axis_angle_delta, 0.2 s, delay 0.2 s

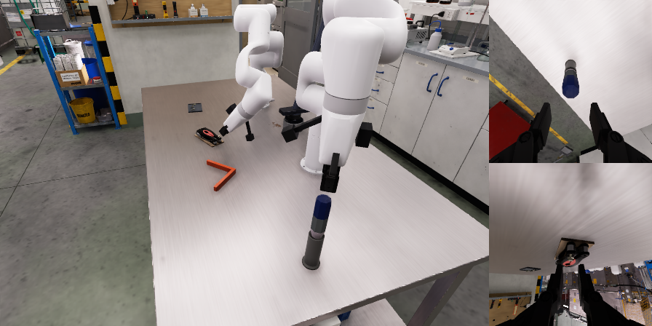R 359 63 82, 41 -53 -74, 79 62 0, 21. L 303 728 296, 0 0 -100, -58 -82 0, 54. Camera 621 1123 645, -26 -79 -56, -95 31 0

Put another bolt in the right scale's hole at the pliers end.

right position: -0.7 0.9 2.7; rotation: -0.92 0.12 -0.36 0.2
left position: 0.0 0.0 0.0
